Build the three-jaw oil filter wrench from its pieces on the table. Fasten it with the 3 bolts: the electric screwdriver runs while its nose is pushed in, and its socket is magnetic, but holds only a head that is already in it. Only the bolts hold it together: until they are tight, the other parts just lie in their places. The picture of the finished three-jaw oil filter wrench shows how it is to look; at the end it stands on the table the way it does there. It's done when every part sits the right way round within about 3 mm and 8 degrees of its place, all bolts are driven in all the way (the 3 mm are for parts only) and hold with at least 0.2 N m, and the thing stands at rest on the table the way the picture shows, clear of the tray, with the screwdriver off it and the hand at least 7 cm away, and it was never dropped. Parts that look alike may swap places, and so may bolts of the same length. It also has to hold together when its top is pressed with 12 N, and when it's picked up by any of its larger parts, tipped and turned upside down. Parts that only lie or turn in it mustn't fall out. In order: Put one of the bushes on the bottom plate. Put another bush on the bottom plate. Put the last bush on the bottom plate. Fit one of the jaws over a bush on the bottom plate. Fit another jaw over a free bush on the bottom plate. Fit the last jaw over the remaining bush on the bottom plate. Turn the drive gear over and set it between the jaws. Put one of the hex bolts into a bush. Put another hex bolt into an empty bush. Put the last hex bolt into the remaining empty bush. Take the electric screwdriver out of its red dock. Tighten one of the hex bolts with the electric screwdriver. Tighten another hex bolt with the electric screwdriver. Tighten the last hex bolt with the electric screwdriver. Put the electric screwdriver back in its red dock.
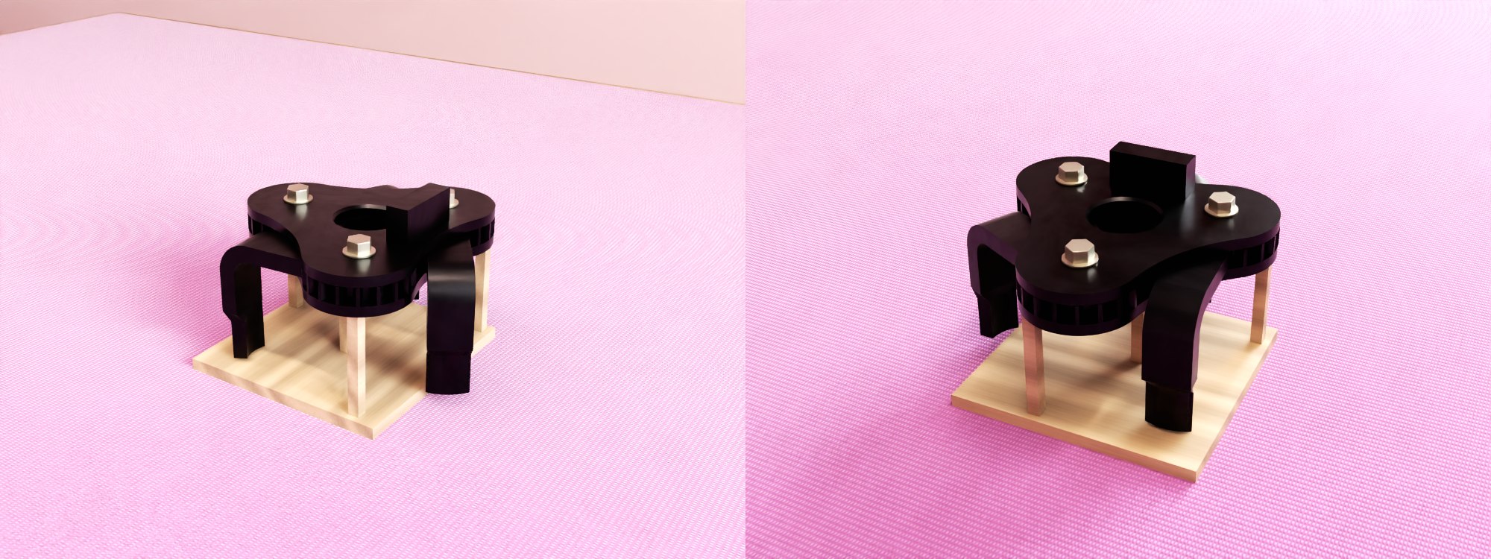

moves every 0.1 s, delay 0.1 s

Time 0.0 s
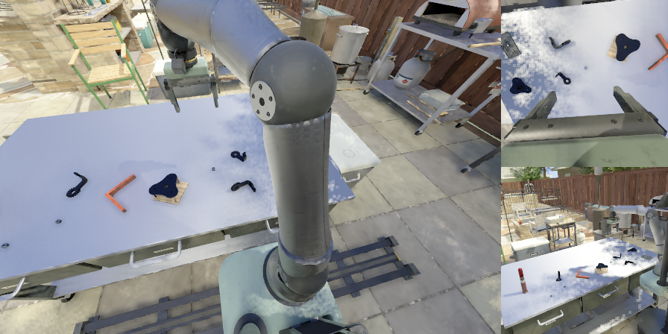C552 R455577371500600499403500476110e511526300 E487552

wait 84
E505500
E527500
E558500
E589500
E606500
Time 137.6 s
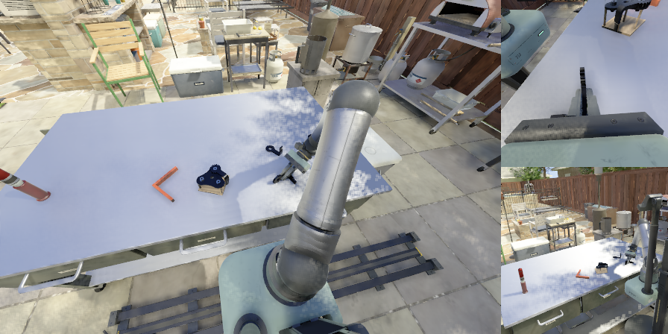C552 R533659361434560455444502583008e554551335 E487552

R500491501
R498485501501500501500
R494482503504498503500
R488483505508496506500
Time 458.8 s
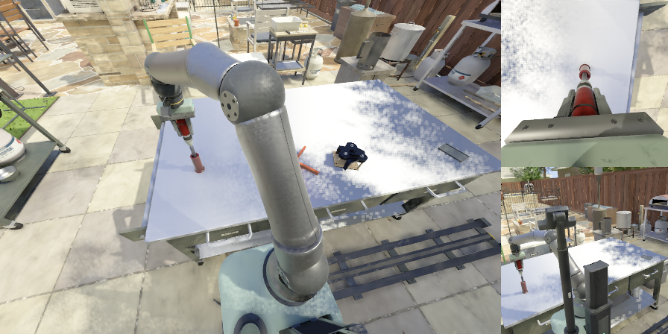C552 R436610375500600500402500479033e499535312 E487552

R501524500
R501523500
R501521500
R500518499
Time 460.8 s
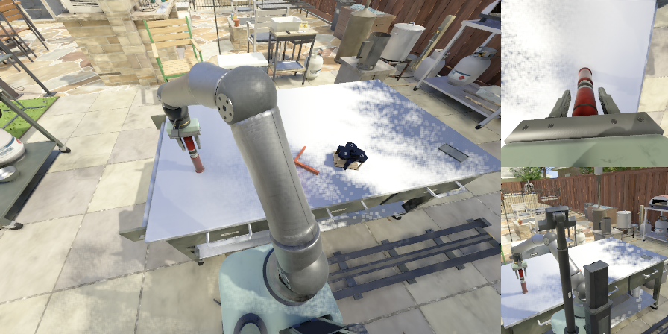C552 R436627375500600500402500479052e497537315 E487552

R499485500
R499478501
R500470500
R500467500
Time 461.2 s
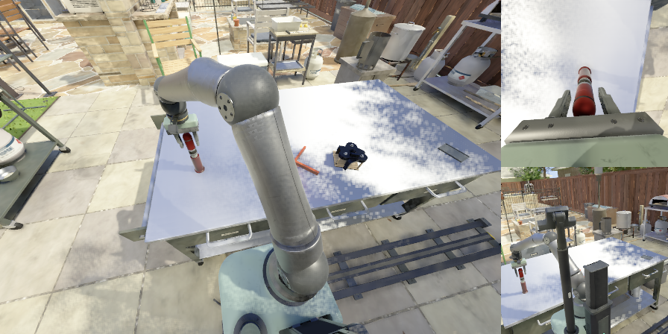C552 R436619375500600500402500479052e498536313 E487552

R500470500
R500476500
R501482500
R500489500
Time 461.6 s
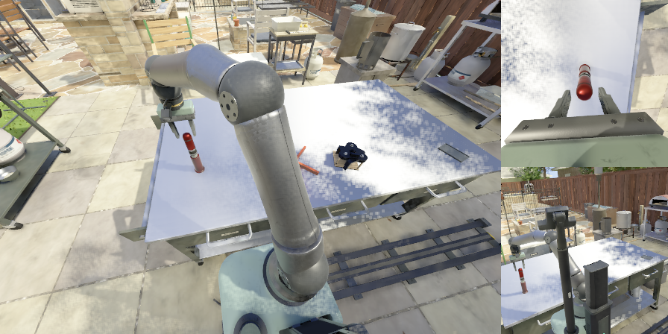C552 R436607375500600500402500479052e499534311 E487552

R500495500
R500499500
hold
hold
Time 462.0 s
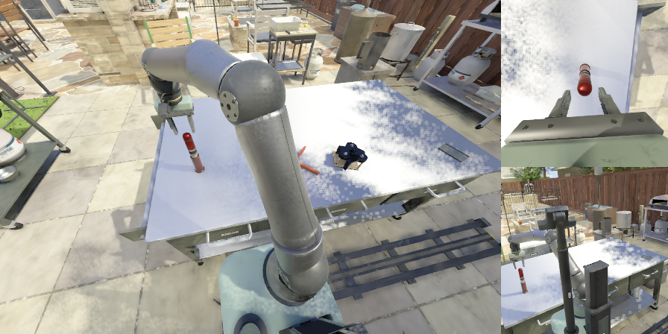C552 R436605375500600500402500479052e500534311 E487552

hold
hold
hold
hold
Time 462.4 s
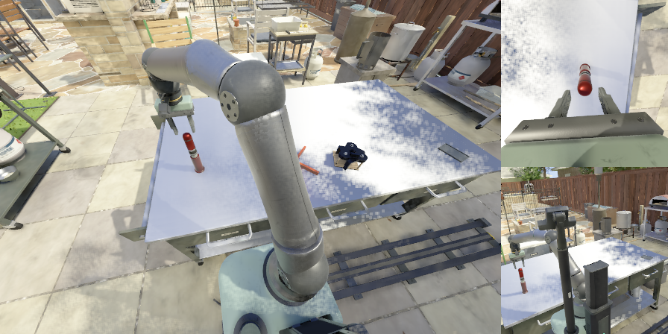C552 R436605375500600500402500479052e500534311 E487552

hold
hold
hold
hold
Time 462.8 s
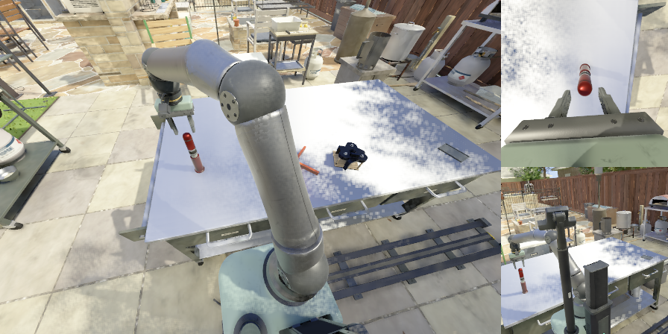C552 R436605375500600500402500479052e500534311 E487552

done
